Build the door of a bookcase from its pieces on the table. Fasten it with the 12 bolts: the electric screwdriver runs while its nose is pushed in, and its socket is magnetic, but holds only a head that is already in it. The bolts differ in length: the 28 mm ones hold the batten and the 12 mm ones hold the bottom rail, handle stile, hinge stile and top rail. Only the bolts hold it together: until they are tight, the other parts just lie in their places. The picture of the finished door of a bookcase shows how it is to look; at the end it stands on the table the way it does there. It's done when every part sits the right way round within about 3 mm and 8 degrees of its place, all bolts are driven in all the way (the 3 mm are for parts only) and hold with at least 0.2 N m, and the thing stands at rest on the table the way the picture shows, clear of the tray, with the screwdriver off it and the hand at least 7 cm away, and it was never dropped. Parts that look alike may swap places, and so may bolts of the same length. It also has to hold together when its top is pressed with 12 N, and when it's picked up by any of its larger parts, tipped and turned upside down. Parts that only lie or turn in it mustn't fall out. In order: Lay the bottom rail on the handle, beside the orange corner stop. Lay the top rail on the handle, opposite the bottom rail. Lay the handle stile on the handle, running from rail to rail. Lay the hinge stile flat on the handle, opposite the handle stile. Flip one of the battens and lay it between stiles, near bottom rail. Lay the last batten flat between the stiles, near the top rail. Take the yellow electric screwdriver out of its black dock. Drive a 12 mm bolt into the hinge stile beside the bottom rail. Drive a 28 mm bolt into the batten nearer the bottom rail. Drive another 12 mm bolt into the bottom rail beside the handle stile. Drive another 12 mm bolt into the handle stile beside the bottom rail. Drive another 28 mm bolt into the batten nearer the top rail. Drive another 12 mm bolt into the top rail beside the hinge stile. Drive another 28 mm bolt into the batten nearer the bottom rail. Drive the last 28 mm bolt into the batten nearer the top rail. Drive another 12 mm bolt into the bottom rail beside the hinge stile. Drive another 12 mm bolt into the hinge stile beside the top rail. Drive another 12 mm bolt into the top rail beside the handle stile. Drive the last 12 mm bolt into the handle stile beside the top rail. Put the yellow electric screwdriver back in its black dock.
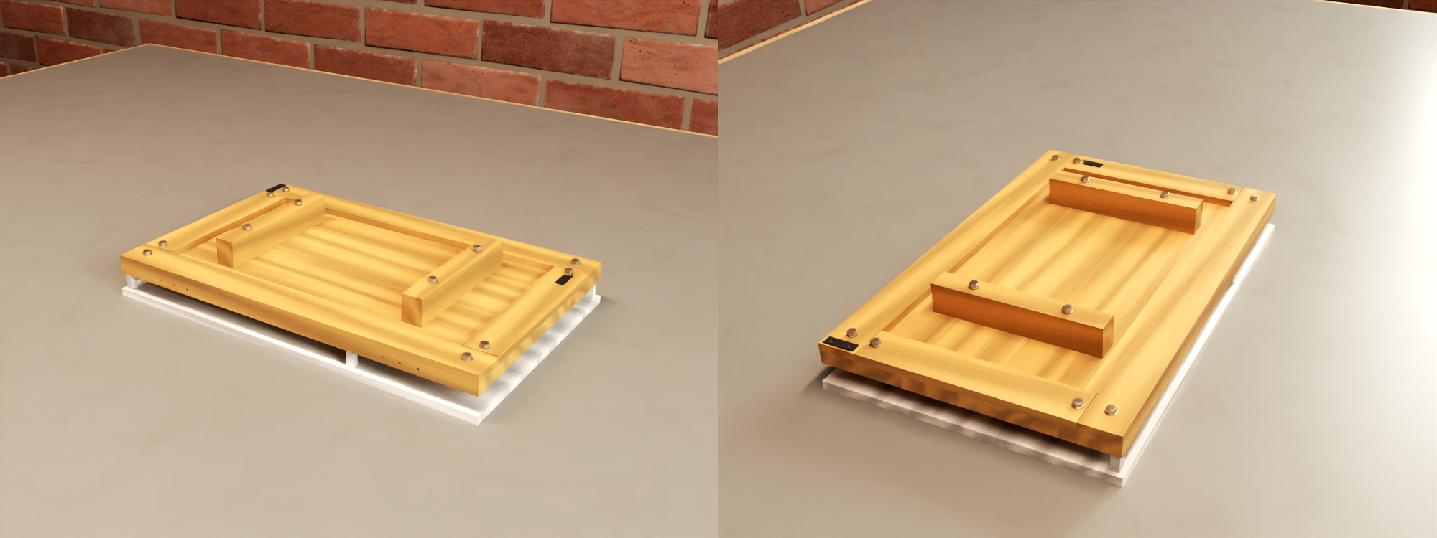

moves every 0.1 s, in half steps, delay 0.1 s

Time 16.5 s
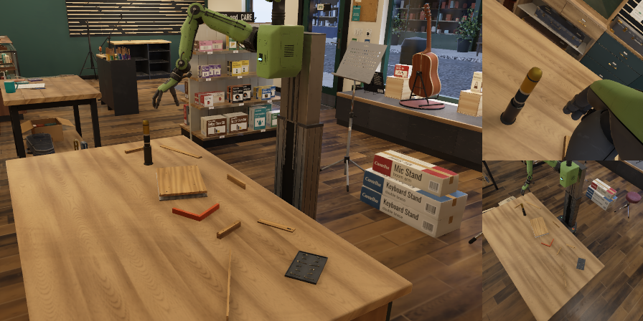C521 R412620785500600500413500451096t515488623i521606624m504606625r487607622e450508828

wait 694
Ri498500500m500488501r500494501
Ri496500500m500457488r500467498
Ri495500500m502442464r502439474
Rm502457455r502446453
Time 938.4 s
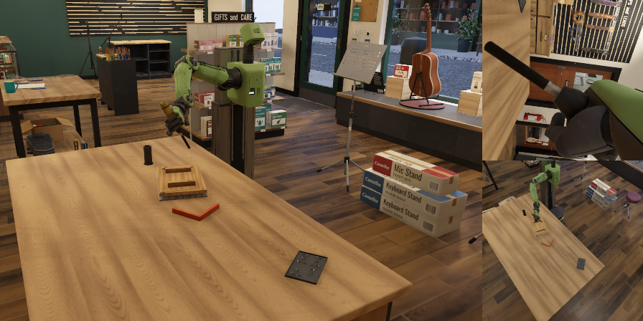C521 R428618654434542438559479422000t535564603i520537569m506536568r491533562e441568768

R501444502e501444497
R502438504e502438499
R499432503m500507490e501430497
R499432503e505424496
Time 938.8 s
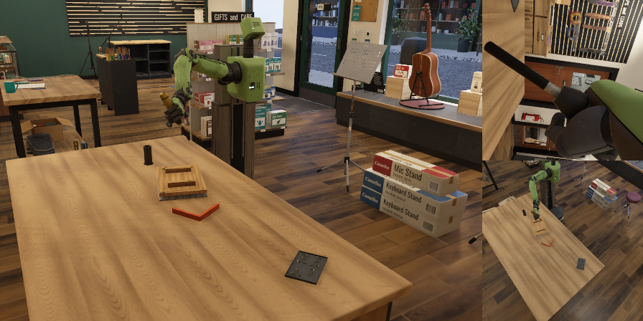C521 R428608654434542437560478423000t535564603i520537569m505536569r491533562e440558768

R501432502e508420493
R501438502e509418490
R502446504e511422489
R500458504e511432489
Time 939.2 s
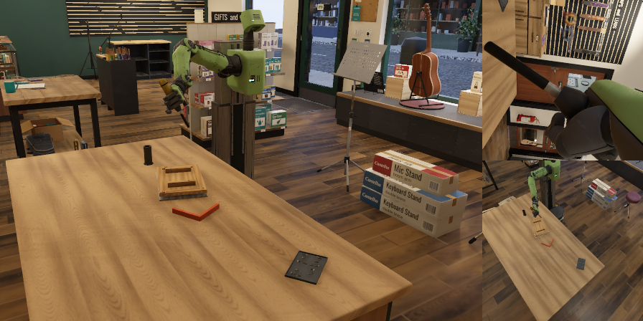C521 R428594654435541436561477424000t535564603i520537569m505536569r491533562e440547769

R500474504r500508493e510446487
Re511466489
hold
Rm501507490
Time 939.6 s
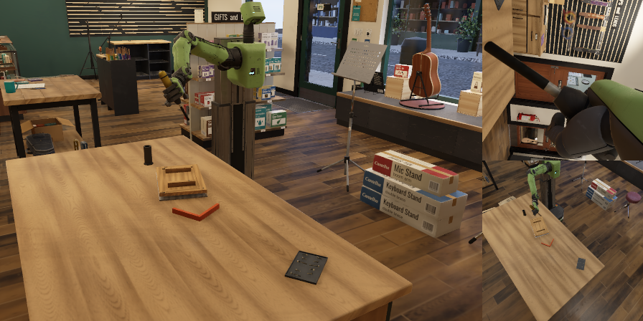C521 R428588654434542438560479423000t535564603i520537569m505536569r491533562e441539768

hold
hold
Rr499508492
R500500504
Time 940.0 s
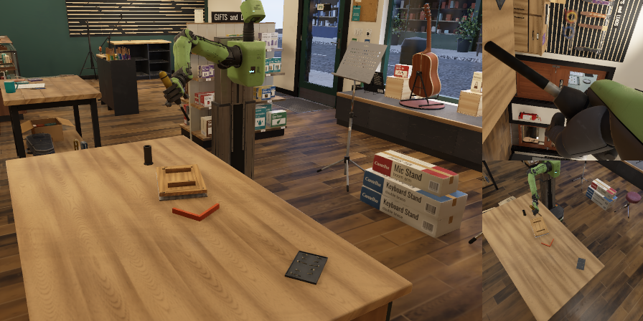C521 R428589654434543438559479422000t535564603i520537569m506536568r491533562e441538768

R496514517499504498500m500507490
R492534533496510495500
R491550551493516492500
R492560564492520490500
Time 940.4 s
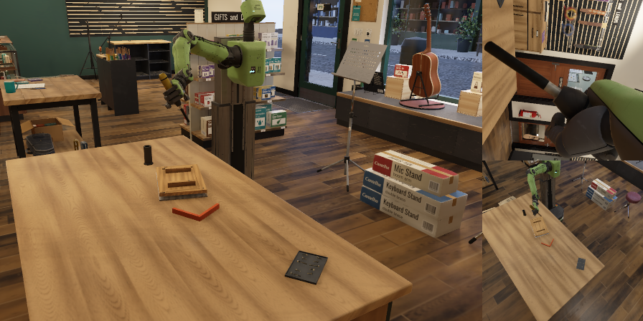C521 R427592658433542440557477421000t535564603i520537569m506536568r491533562e438539769

R494564574494520490500
R496566580495522489500
R496568584496522491500m499507490
R494566585498522490500
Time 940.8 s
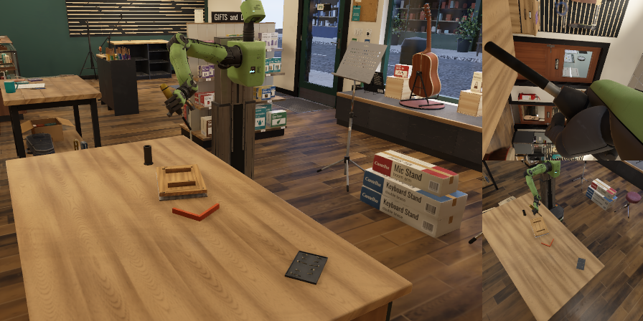C521 R426605672428544447543469415000t535564603i520537569m506536568r491533562e430544773

R493564587500522489500
R493562587500522489500
R492560590502522488500
R492560590503520486500
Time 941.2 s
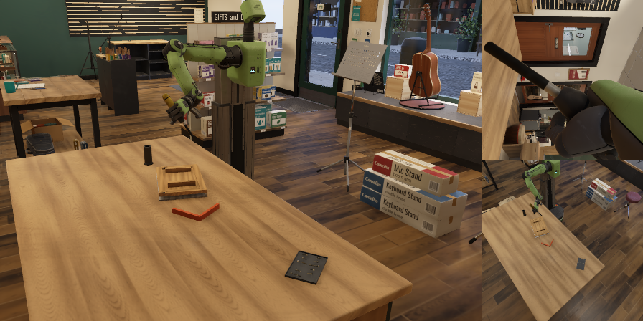C521 R425618690424549457528465411000t535564603i520537569m505536568r491533562e425551777

R491560588503520486500
R491558588503520486500m500508490
R490558586505520485500r499508493
R491558588505520485500
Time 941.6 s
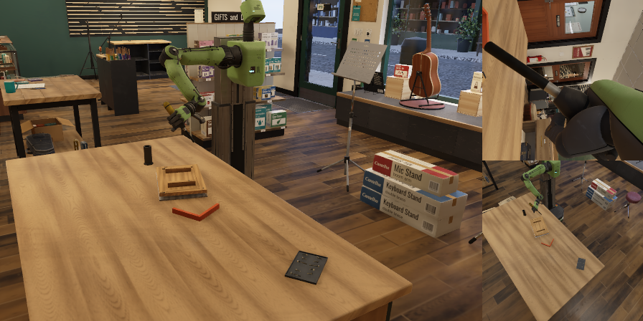C521 R424631708423556469511464407000t535564603i520537569m505536568r491533562e419560782

R490558586505520485500
R492556585506520482500
R492558585506520482500
R494556587506520482500
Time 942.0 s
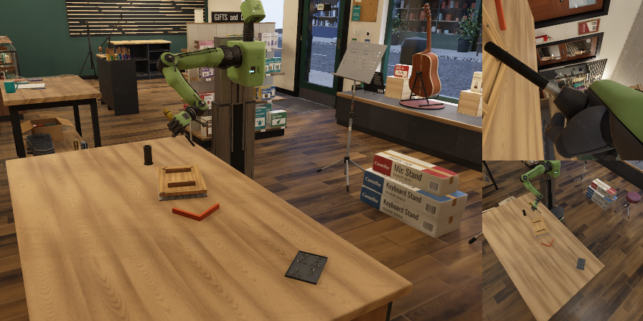C521 R422644726427565481494466406000t535564603i520537569m505536568r490533562e414569789

R496552580506520482500
R497546571505518485500m501508490
R498536557504514488500
R499526544503510490500
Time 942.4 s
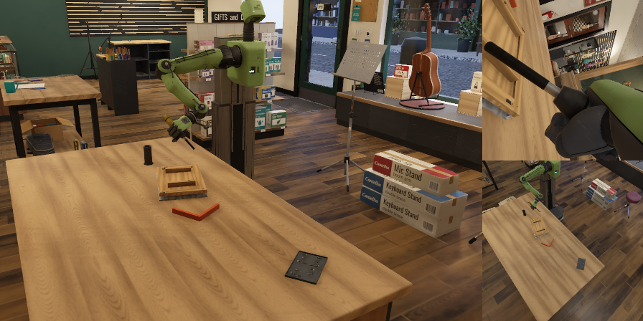C521 R420655743433574493478471407000t535564603i520537569m505536568r490533562e410577798

R501514523502506495500r500509493
hold
hold
R503500501
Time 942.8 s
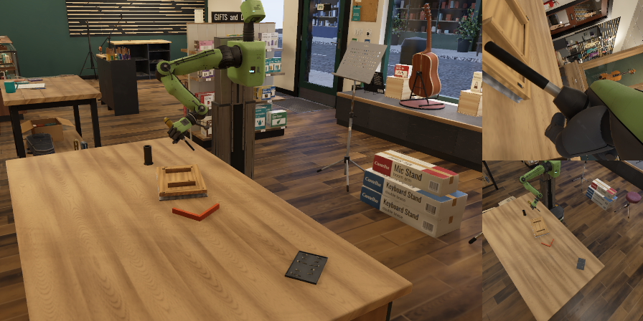C521 R420659749436576497472473408000t535564603i520537569m506536568r491533562e408579801

Rm500508490
hold
B503500500
Rm499508491 B508500500
Rr499508493 B515500500
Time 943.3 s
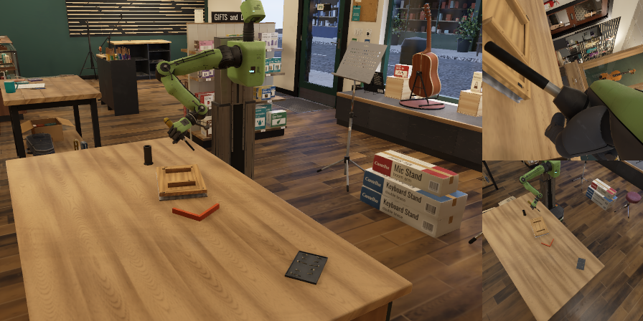C521 R420659749436576497472473408000t535564603i520537569m506536568r491533562e409579801

B520500500
B525500500
B530500500
B535500500
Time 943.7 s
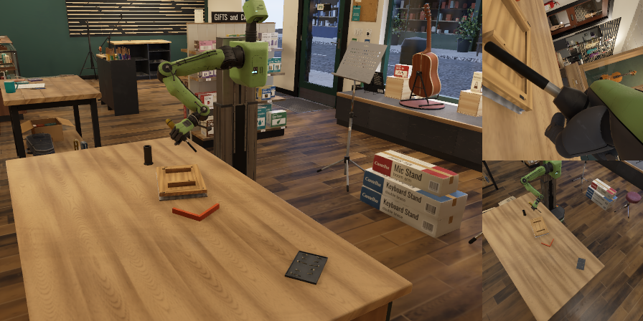C521 R424659742436576497472473408000t535564603i520537569m505536568r491533562e412579794

B540500500
B545500500
B550500500
B554500500
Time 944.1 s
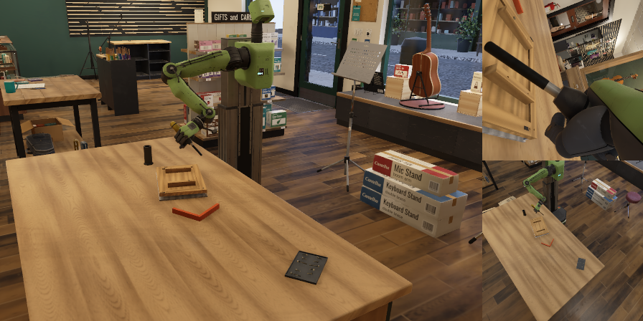C521 R432659728436576497472473408000t535564603i520537569m505536568r491533562e421579780

Rm500507490 B557500500
B560500500
B564500500
B568500500
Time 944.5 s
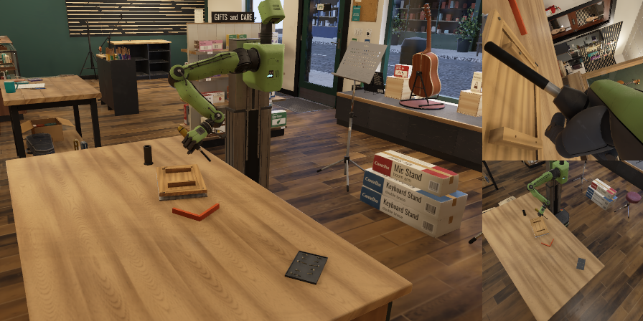C521 R444659708436576497472473408000t535564603i520537569m505536568r491533562e432579760

Rm501508490 B570500501
B573500501
B575500500
B576500500
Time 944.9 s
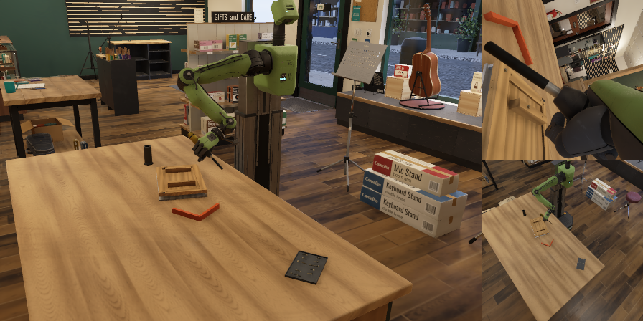C521 R459659682436576497472473408000t535564603i520537569m506536568r491533562e447579734

B577500500
Rr499508493 B578500500
Rm500508490 B578500500
B577500500
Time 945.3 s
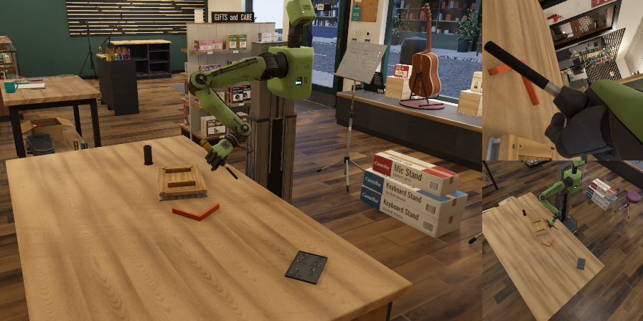C521 R475659655436576497472473408000t535564603i520537569m506536568r491533562e463579707

B577500500
B577500500
Rm499508490 B576500500
B574500501
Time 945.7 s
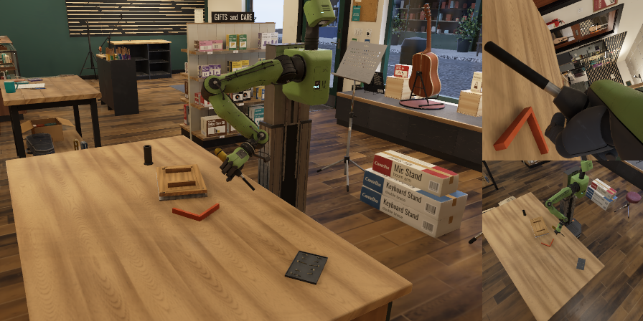C521 R491659627436576497472473408000t535564603i520537569m506536568r491533562e479580679

B572500501
B569500500
B567500500
B564500500
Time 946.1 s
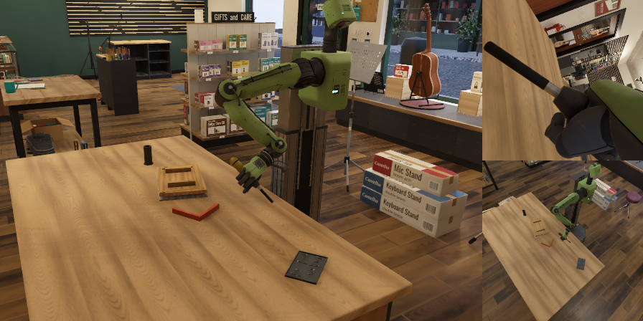C521 R506659600436576497472473408000t535564603i520537569m505536568r491533562e494580652

B561500500
Rm500508490 B557500500
B552500500
B548500500
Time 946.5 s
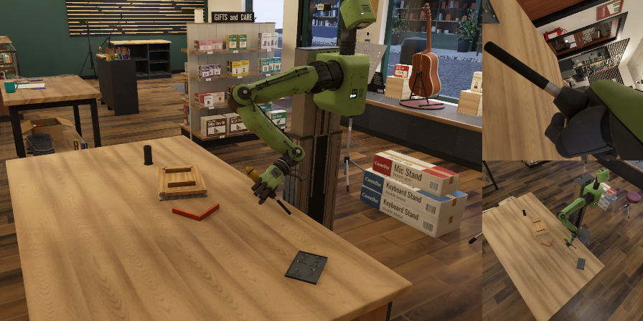C521 R519659578435576497472473408000t535564603i520537569m505536568r491533562e507580630

B544500500
B540500500
Rm501508490 B534500500
B529500500
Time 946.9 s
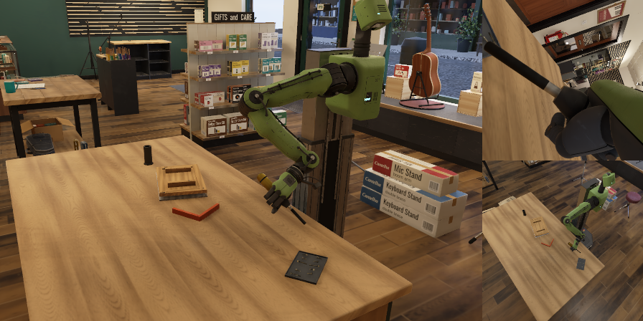C521 R529659562436576497472473408000t535564603i520537569m505536568r491533562e517580614

B524500500
B519500500
B513500500
B507500500
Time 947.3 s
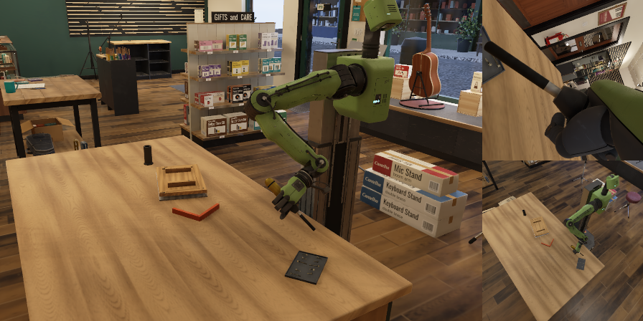C521 R534659553436576497472473408000t535564603i520537569m506536568r491533562e522580605

hold
Ri502509488m500508490
hold
hold
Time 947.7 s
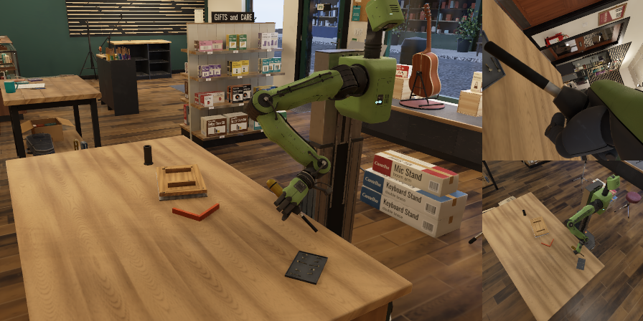C521 R535659551436576497472473408000t535564603i520537569m506536568r491533562e523580603

hold
Ri501509488m499508490
hold
hold
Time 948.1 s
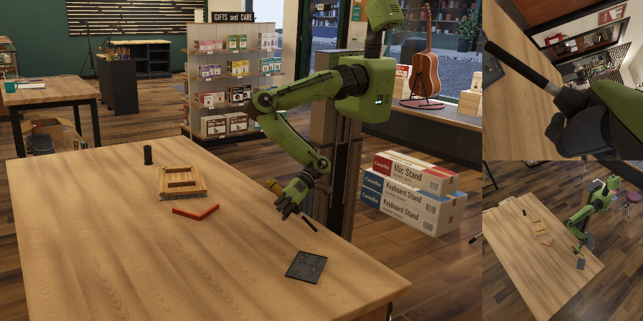C521 R535659551436576497472473408000t535564603i520537569m506536568r491533562e523579603

hold
hold
R501498502
hold
R504498498
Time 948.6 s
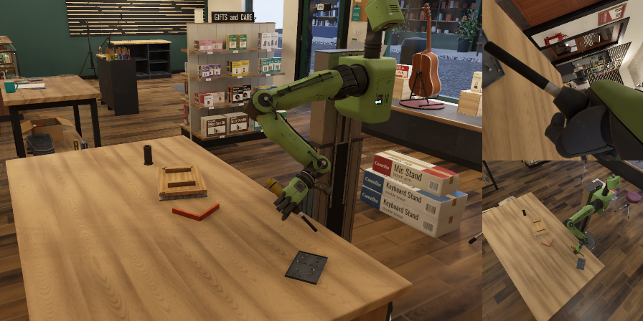C521 R534659552435576497472473408000t535564603i520537569m505536568r491533562e523579603

R506500493504500498500
R505514491507498495500m500508490
R501546493511498485500r500508493
R498572494512498478500
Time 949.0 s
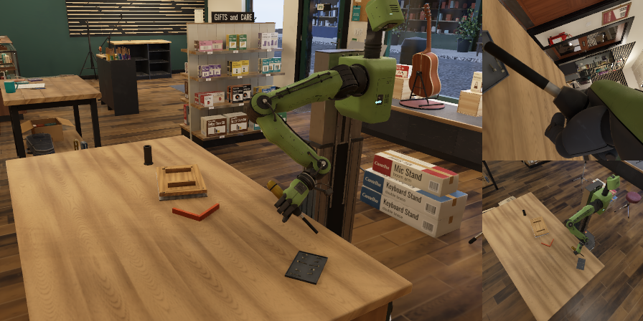C521 R535661550437578499473477407000t535564603i520537569m505536568r491533562e522582605

R497584497512498476500
R498576496510498477500
R506560493506498482500m501508490
R510538492504498488500
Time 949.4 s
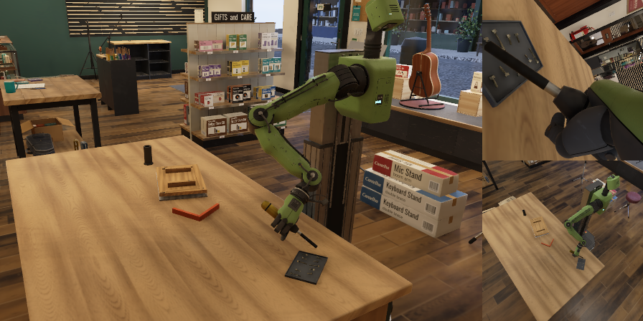C521 R535677550449586505471489405000t535564603i520537569m505536568r491533562e523596615

R507518497
hold
hold
R502498499
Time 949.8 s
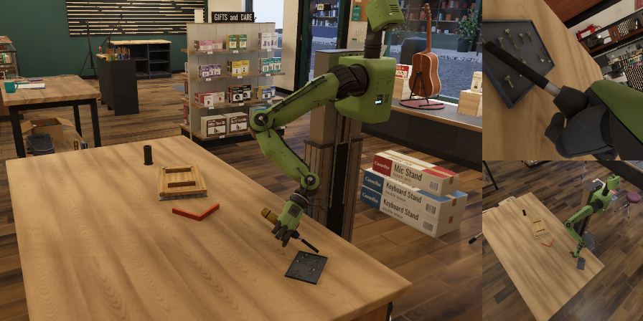C521 R536681549452588506471491405000t535564603i520537569m506536568r491533562e525601618

Rm500508490r499508493
hold
hold
Rm499508490
hold
Ri501509488
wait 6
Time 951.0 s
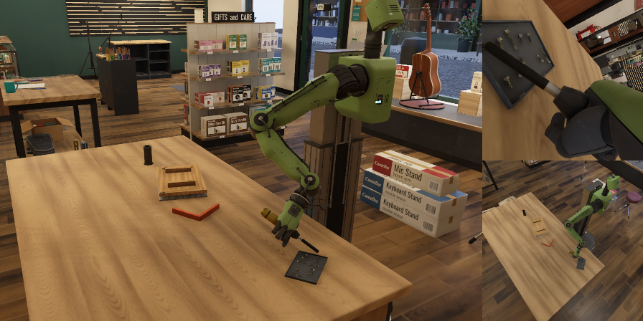C521 R536681549453588506471491405000t535564603i520537569m506536568r491533562e525601618

Rm500508490
hold
hold
hold
hold
Rm501508490
hold
hold
hold
hold
hold
hold
Rm500508490
hold
hold
hold
Rm499508490r499508492
hold
hold
hold
hold
hold
Rm500508490r499508493
hold
hold
hold
hold
Rm501508490
hold
hold
hold
hold
Rr500508493
Rm500508490
hold
hold
hold
hold
hold
hold
Rm499508490
hold
hold
hold
hold
hold
hold
Rm500508490
hold
hold
hold
hold
Rr499509493
hold
Rm501508490
hold
hold
hold
hold
hold
Rm500508490r499508493
hold
hold
hold
hold
hold
Rm499508490
hold
hold
hold
hold
hold
Rm500508490
hold
hold
hold
hold
Rm501508490
hold
hold
hold
hold
hold
hold
Rm500508490
hold
hold
hold
hold
Rr500508492
hold
Rm499508490
hold
hold
hold
hold
hold
Rm500508490
Rr499508493
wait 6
Rm501508490
hold
hold
hold
hold
hold
Rm500508490
hold
hold
hold
hold
hold
Rm499508490r499509493
hold
hold
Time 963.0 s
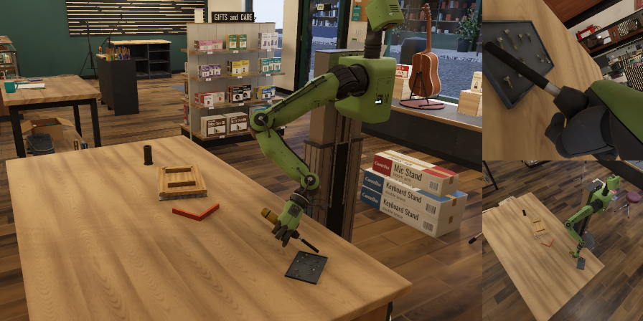C521 R536681549453588506471491405000t535564603i520537569m505536568r491533562e525601618

hold
hold
hold
Rm500508490
hold
hold
hold
hold
Rm501508490
hold
hold
Rr500508493
hold
hold
hold
Rm500508490
hold
hold
Rr499508493
Rm499508490
hold
hold
hold
hold
hold
Rm500508490
hold
hold
hold
hold
hold
Rr499508492
Rm501508490
hold
hold
hold
hold
hold
Rm500508490
hold
hold
hold
hold
Rr500508493
hold
Rm499508490
hold
hold
hold
hold
hold
Rr499508493
Rm500508490
hold
hold
hold
hold
hold
Rm501508490
hold
hold
hold
hold
hold
Rm500508490
hold
hold
hold
hold
hold
Rm499508490
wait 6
Rm500508490
hold
hold
hold
Rr499509494
Rm501508490
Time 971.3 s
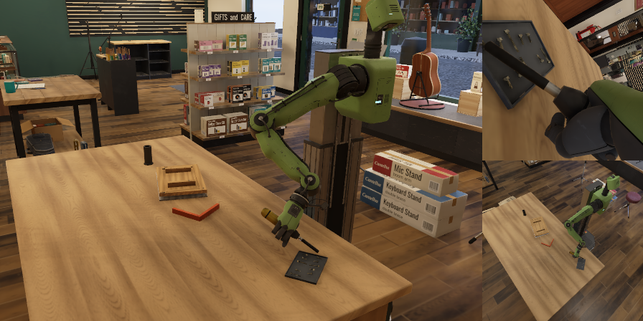C521 R536681549453588506471491405000t535564603i520537569m505536568r491533562e525601618

hold
Ri502509488r499508493
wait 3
Rm500508490
hold
hold
Ri501509488
Rr500508492
Rm499508490
hold
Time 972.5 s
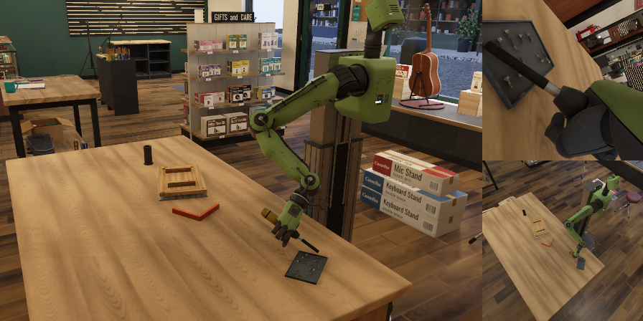C521 R536681549453588506471491405000t535564603i520537569m506536568r491533562e525601618

R500502500500502500500
R497506497502504499500
R494510496502506499500
R494510496502506499500r499508493
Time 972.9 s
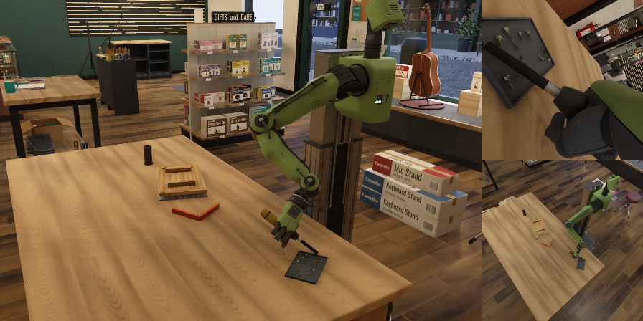C521 R535682548453588507469491405000t535564603i520537569m505536568r491533562e525602618

R497508497
R503504497m500508490
R506500498500502500500
R506498500
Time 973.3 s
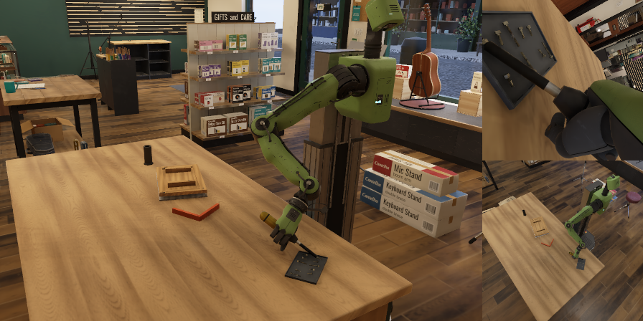C521 R535684547453588509467492406000t535564603i520537569m505536568r491533562e527606619

R506498500
R504500500
R504502500
R504502500502500499500
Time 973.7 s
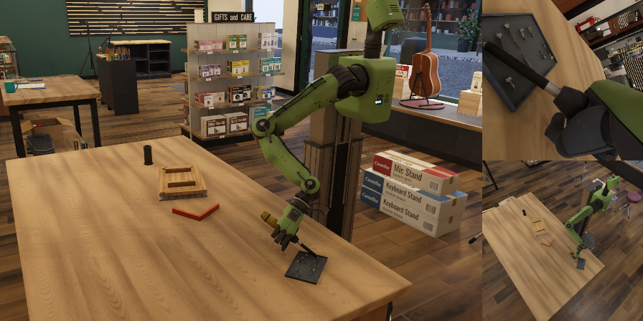C521 R535684547453588510466492406000t535564603i520537569m505536568r491533562e528607619

hold
R504500498m501508490
hold
R502500499
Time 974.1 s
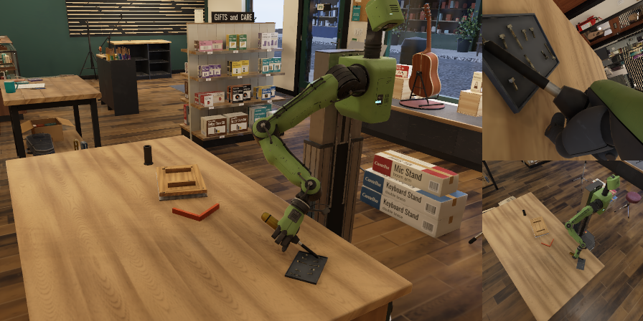C521 R536684547453588510466493406000t535564603i520537569m506536568r491533562e528608619

R504500498
R507500497
R509498496502502499500m500508490
R510498498i501509488
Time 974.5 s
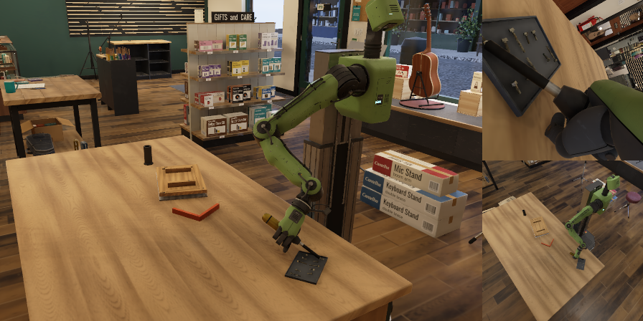C521 R537685547454588510466493406000t535564603i520537569m506536568r491533562e529609619

R508498499
R506496498
hold
hold
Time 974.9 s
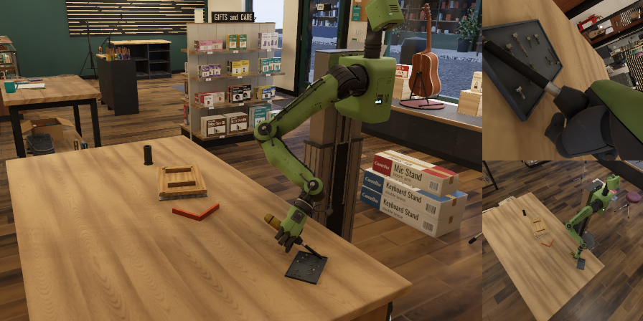C521 R539685546454588511465494406000t535564603i520537569m506536568r491533562e530611619

R502498499m499508490
R504498498
R504496498
R504494498
R504492498
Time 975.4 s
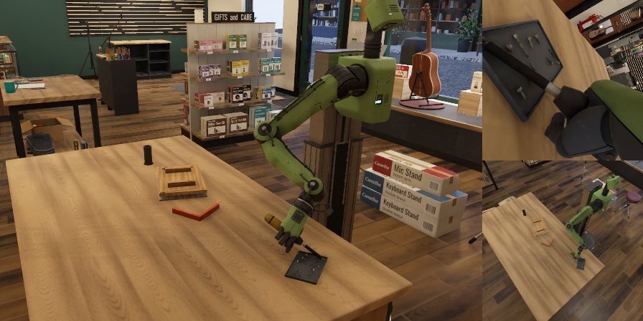C521 R539685546455589511465494406000t535564603i520537569m505536568r491533562e530611619

R504492498
R503492497m500508490
R505492496
R503492497
